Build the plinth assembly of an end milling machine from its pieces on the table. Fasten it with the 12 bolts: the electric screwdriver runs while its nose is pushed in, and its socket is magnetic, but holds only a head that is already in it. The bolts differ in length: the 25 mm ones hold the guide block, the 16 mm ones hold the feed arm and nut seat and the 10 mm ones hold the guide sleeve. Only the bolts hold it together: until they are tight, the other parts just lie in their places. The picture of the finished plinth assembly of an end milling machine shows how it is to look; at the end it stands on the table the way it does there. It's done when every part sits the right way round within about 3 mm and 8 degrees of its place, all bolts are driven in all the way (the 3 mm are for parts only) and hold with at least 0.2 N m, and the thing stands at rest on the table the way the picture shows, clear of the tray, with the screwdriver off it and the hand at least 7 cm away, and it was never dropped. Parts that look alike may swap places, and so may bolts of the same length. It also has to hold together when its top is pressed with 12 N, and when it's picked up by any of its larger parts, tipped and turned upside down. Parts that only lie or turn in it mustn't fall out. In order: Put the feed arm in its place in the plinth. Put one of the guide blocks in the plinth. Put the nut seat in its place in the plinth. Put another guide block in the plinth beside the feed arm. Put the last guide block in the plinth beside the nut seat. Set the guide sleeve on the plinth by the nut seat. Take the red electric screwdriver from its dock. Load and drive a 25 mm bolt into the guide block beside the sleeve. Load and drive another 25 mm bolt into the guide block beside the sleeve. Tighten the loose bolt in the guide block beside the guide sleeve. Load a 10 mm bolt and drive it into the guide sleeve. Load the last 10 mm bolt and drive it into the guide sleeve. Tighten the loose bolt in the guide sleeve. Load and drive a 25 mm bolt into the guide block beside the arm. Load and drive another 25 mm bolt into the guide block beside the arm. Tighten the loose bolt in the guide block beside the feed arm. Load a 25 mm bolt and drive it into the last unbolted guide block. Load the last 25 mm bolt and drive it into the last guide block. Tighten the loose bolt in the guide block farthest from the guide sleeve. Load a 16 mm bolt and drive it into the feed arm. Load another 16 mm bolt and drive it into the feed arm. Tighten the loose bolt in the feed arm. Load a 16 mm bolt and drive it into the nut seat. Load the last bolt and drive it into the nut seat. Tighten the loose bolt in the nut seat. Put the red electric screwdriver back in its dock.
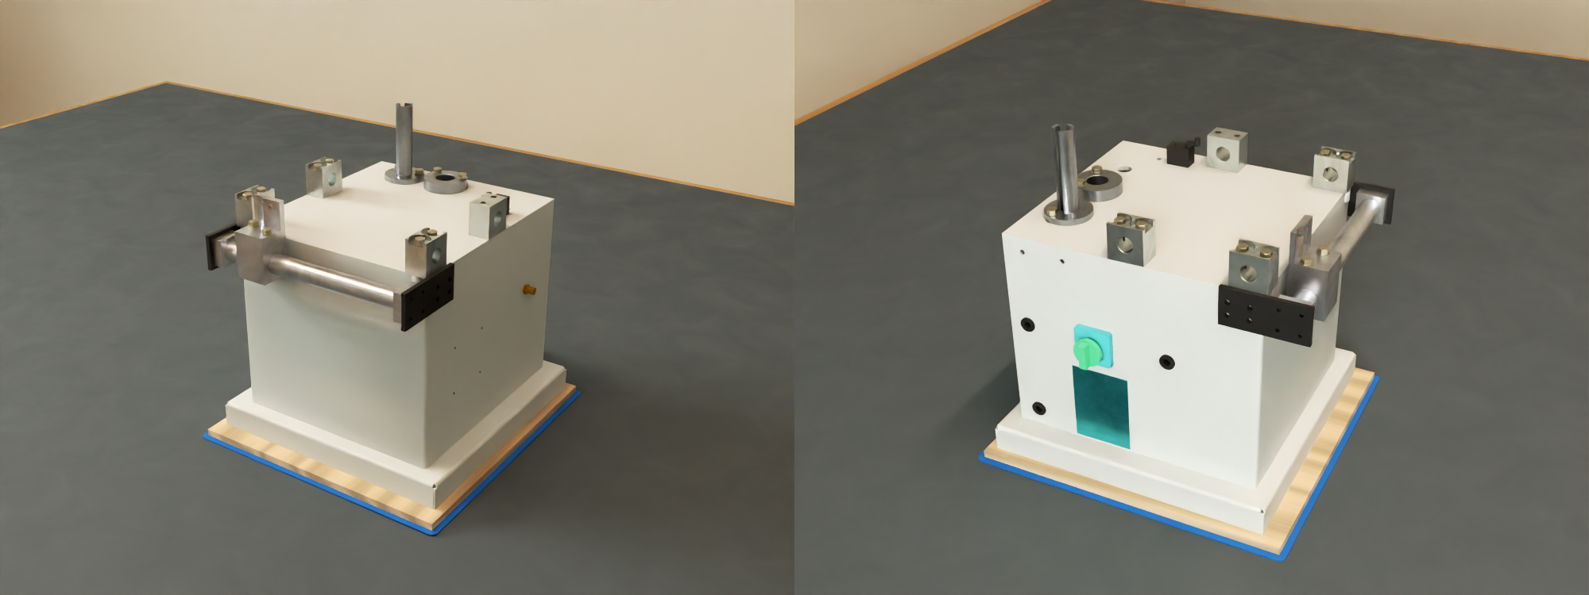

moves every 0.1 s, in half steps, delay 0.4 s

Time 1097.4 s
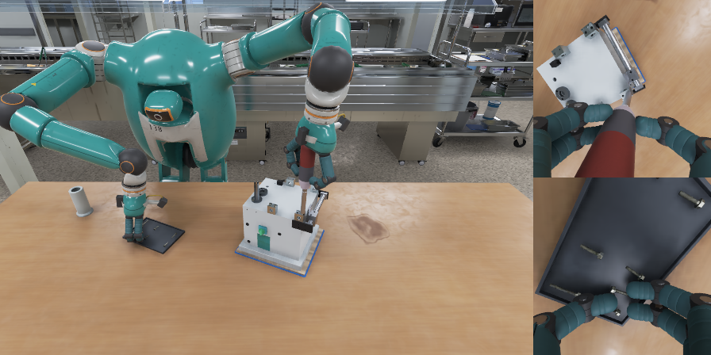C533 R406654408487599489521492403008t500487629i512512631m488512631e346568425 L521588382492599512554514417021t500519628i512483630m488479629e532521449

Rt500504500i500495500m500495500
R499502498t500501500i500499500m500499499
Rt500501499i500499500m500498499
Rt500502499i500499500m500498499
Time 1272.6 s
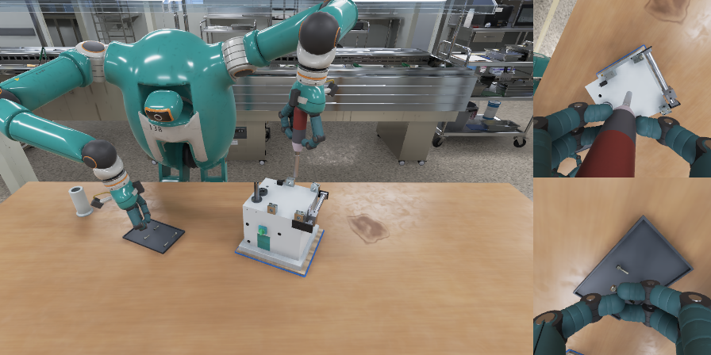C533 R416642406527596505460507591000t500494628i512504629m488504630e333565428 L516577405492599512553515417021t500520629i512483630m488479629e545517470

R557472481465442448500 L406498467e441484448
R557474481460446447500e519562511 L406500467
R557474481457452447500 L408502467
R560460474451456444500 L412496465
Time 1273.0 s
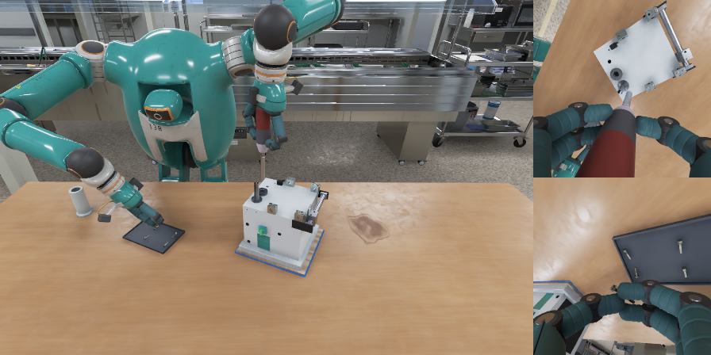C533 R431634401559580512429544555000t500494628i512504629m488504630e332575431 L493574397492599513553515417021t500520629i512483630m488479629e532512456

R558484483452460446500 L432518474
R559478477448466444500 L453508481
R560474479443472444500 L477500491
R558478483442476445500
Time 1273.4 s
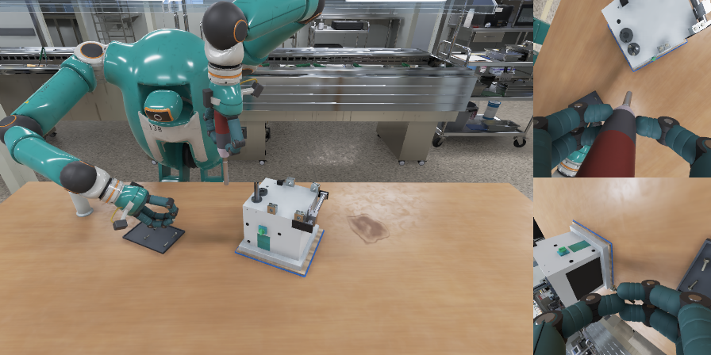C533 R444627397581557517441580510000t500494628i512504629m488504630e338588433 L473575390492599513553515417021t500520629i512483630m488479629e518509445

R557478481442482445500
R555478478443486447500
R544482483454492456500 L500500500
R531486489468496471500
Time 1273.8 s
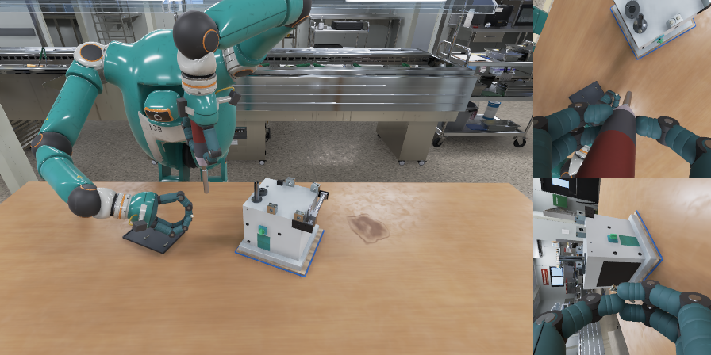C533 R457621392594528520481592465000t500494628i512504629m488504630e353600437 L467576387492599513553515417021t500520629i512483630m488479629e513509441

R517494493483500485500
hold
Lm500510496
hold
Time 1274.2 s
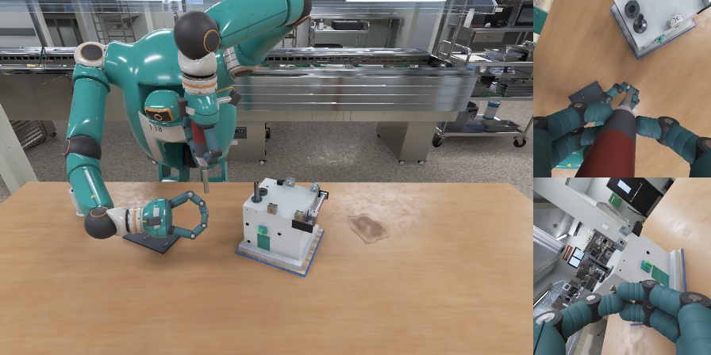C533 R466617389597505522510578438000t500494628i512504629m488504630e368601438 L467577387492599512553515417021t500520629i512483630m488479629e513509441

hold
hold
hold
hold
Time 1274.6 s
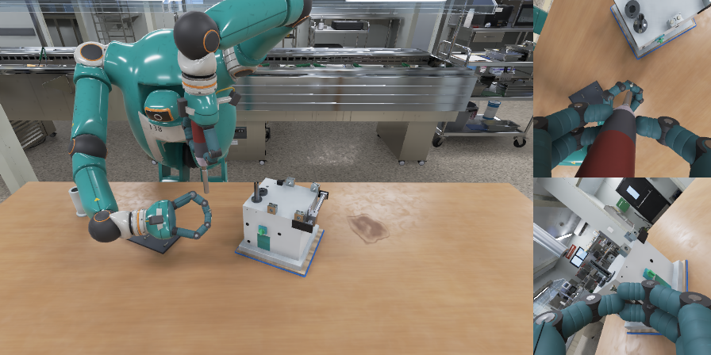C533 R467617388598502521513574434000t500494628i512504629m488504630e372600438 L467577387491599512553515417021t500520629i512483630m488480630e513509441

hold
hold
R500498500
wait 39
L500502500
L500506500
L501516502
L501524502
L501528502
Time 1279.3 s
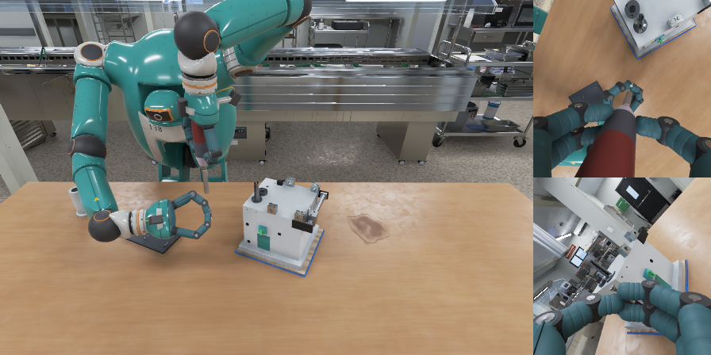C533 R467616388598502521513574434000t500494628i512504629m488504630e372600438 L467577387491599512553515417021t500520629i512483630m488480630e513510441

L500528500
L500522500
L501512502
hold
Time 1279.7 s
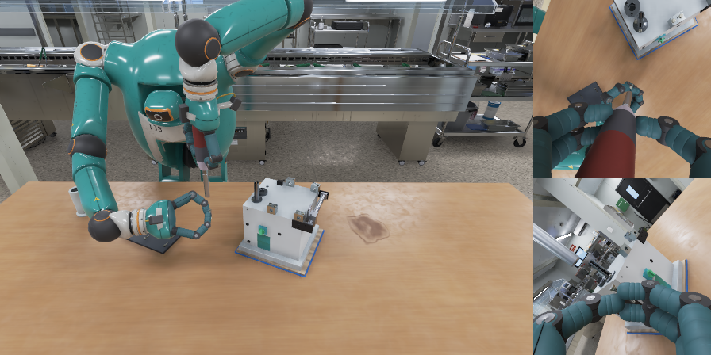C533 R467617388598502521513574434000t500494628i512504629m488504630e372600438 L467581387491599512553515417021t500520629i512483630m488480630e514511441

L500500500
hold
hold
L500498500502500499500
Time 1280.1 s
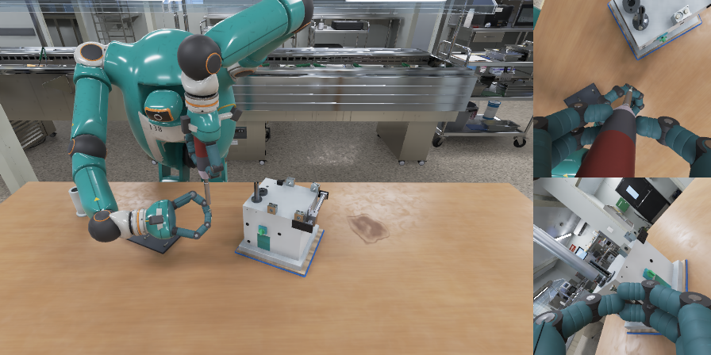C533 R467616388598502521513574434000t500494628i512504629m488504630e372600438 L467585387492599512553515417021t500520629i512483630m488480630e514512440

hold
hold
hold
hold
hold
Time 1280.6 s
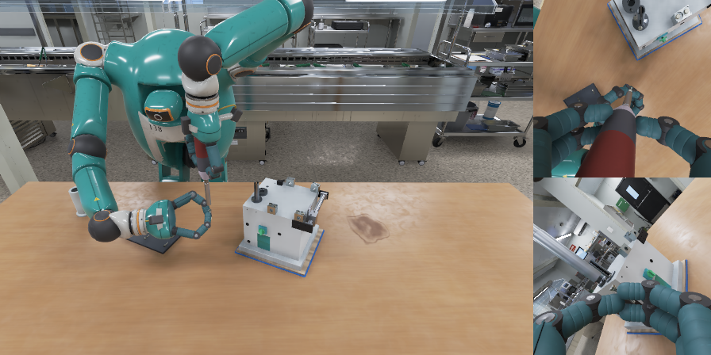C533 R467616388598502521513574434000t500494628i512504629m488504630e372600438 L467585387492599513553515417021t500520629i512483630m488480630e514513440

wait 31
L500500500
L502506499500498500500
L503512501
L500514500i500511494
L500510500
L500508500
L500504500
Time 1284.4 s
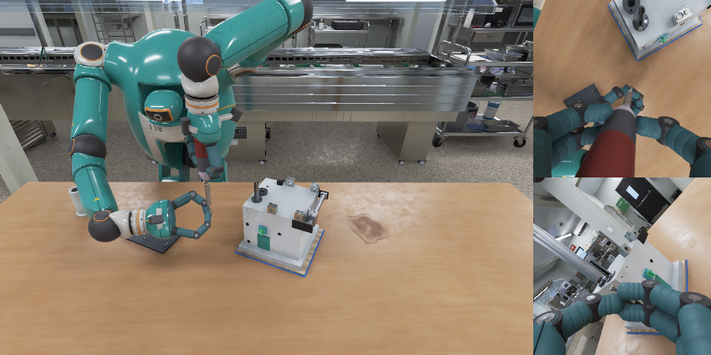C533 R467616388598502521513574434000t500494628i512504629m488504630e372600438 L467586387492599513554515417021t500520629i512483630m488480630e514513440

L498502501
L498502501498498501500
L500502500498492501500
L502500499500496500500
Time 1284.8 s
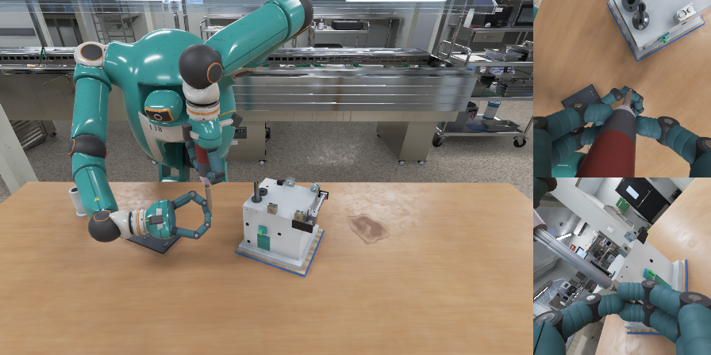C533 R467616388598502521513574434000t500494628i512504629m488504630e372600438 L467589387492599513554515417021t500520629i512483630m488480630e514514439

L501498497500512500500
L499500498500514500500
L498500501500492500500
L499498503500486500500
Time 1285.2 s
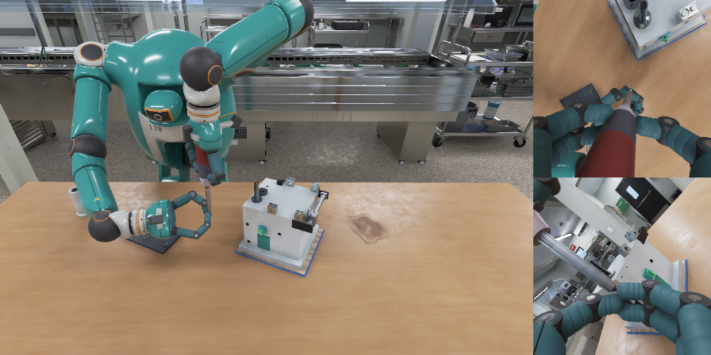C533 R467616388598502521513574434000t500494628i512504629m488504630e372600438 L467589387491599512556515419021t500520629i512483630m488480630e514514439

L502498503500506500500
L504500502500516500500
L502502499500498500500
L500502500500488500500
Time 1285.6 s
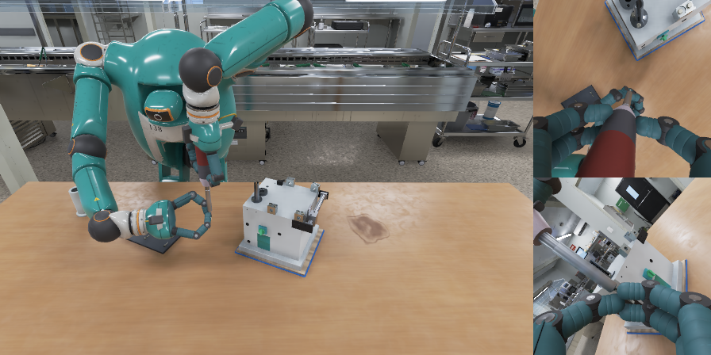C533 R467617388598502521513574434000t500494628i512504629m488504630e372600438 L467590387492599513555515418021t500520629i512483630m488480630e514515439

L500502500500500500500
L500500500500508500500
L498500501500500500500
L498500501500494500500
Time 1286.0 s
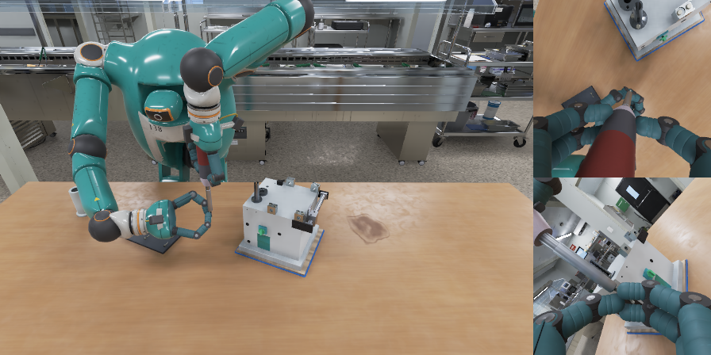C533 R467617388598502521513574434000t500494628i512504630m488504630e372600438 L467590387491599513555515418021t500520629i512483630m488479630e515515439

hold
L500498500500500500500
L500496500
L500494500
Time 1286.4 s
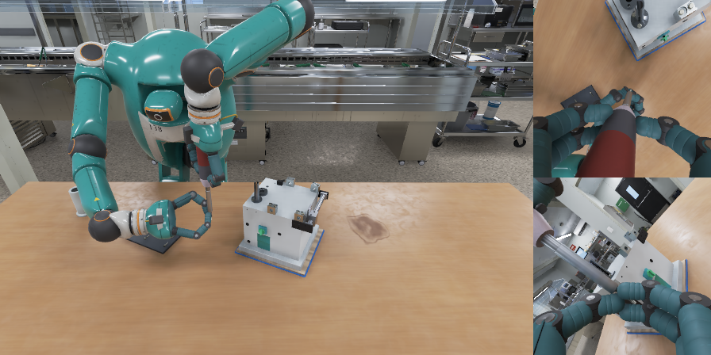C533 R467617388598502521513574434000t500494628i512504630m488504630e372600438 L467590387491599513554515417021t500520629i512483630m488480630e515515439

L500490500
L500488500
L500488500
L500490500
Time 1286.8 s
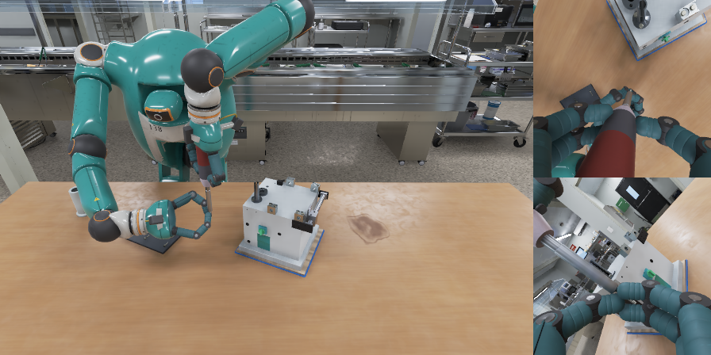C533 R467616388598502521513574434000t500494628i512504630m488504630e372600438 L467590387491599513555515418021t500520629i512483630m488480630e515515439

hold
hold
hold
hold
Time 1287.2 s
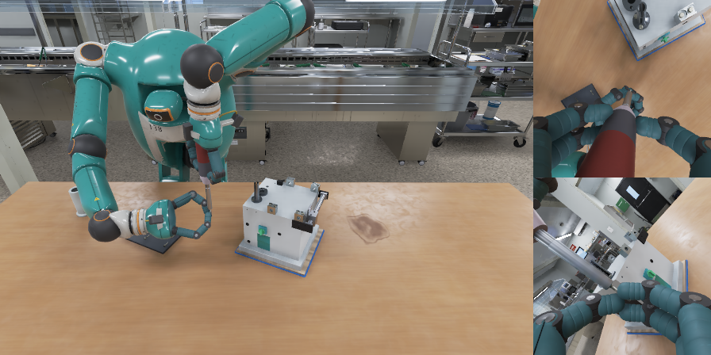C533 R467616388598502521513574434000t500494628i512504630m488504630e372600438 L467588387491599513555515418021t500520629i512483630m488480630e515514440

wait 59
L500494500
Rt500499500i500501500 L500490500
Rt500498500i500502500m500502500 L500484500
Rt500499500i500501500m500501500 L500480500
R499500498t500497500i500504500m500504500 L500476500
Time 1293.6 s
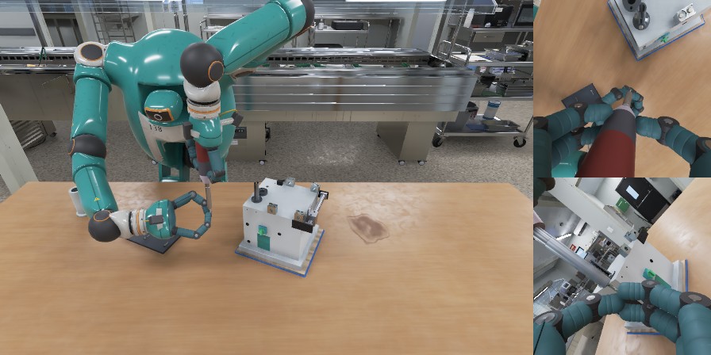C533 R467616388598502521513574434000t500494628i512504630m488504630e372600438 L467588387491599513555515418021t500520629i512483630m488479630e515514440

Rt500492501i500508501m500508501 L501474502
R494502499t500490501i500511501m500510501 L513468506
R486504497t500487501i500513501m500513501 L535460513
R474508498494498506500t500494500i500507500m500507500 L556456523
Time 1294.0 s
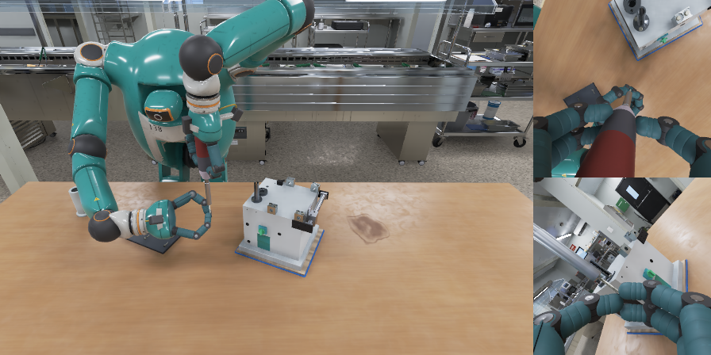C533 R467617388598502521513574434000t500492628i512505630m488506630e372600438 L467584387491599513554515418021t500520629i512483630m488479630e515513440

R466514503488498515500t500499500i500502500m500503500 L574454532
R456522513479498533500t500505500i500496500m500496500 L584458535502502499500
R447528526467494551500m500496500 L587466536e551494555
R444530535459490564500e402462479 L587474536
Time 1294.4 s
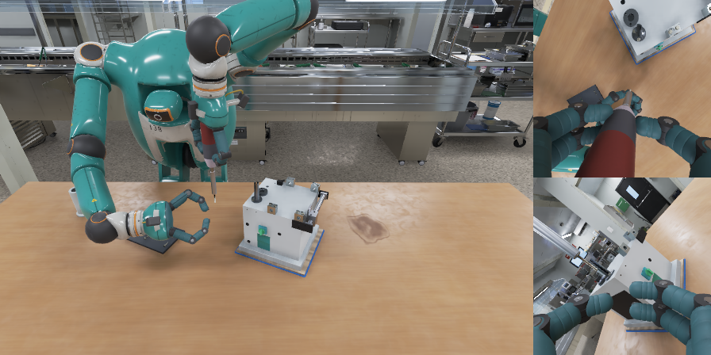C533 R465617387598502522513574434019t500481629i512517631m488516631e371600438 L472577389491599512555515418021t500520629i512483630m488479630e517511443

R442528536456486571500 L589478536e549502559
R443558548460482577500e436446459 L595512538
R446508531455476576500 L593482534e545502564
R443552548465474581500e505430458 L593528539
